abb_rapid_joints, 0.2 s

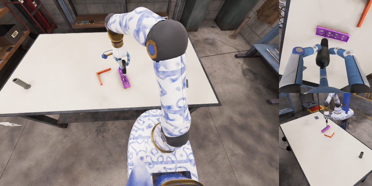R joints -22 26 10 86 -5 68 31, 494 238 203, 1 0 -100, 100 3 1, 29, tips 0 -21 145, 7 14 143, -31 6 146. Torso joints 455. Base. Camera 5 148 701, 48 -2 -88, -5 -100 0
MoveAbsJ [-21.8,26.0,9.6,86.3,-4.5,67.7,30.6], vmax, fine, tool0;
g_MoveTo 29.3;
Set_thumb [0.0,-21.2,145.0];
Set_index [7.4,13.8,142.7];
Set_middle [-30.5,5.6,146.3];
Set_torso [454.5];
Set_base [0.0,0.0,0.0];

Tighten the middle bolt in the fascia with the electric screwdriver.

MoveAbsJ [-21.7,26.2,9.7,86.3,-4.2,67.6,30.4], vmax, fine, tool0;
g_MoveTo 14.3;
Set_thumb [0.0,-5.2,137.5];
Set_index [2.0,1.8,137.7];
Set_middle [4.1,-2.3,132.2];
